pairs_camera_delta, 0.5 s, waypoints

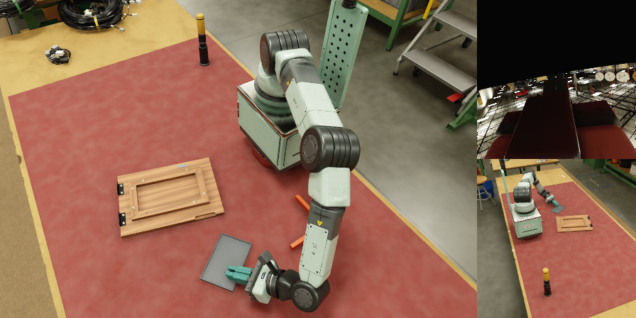R -16 304 938, -81 1 58, -42 69 -59, 6. Camera 1690, -1 -65 -76

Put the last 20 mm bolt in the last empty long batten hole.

position x=-27 y=-48 z=-30 rotation rx=-3.2 ry=+4.6 rz=-6.0 grip=-6
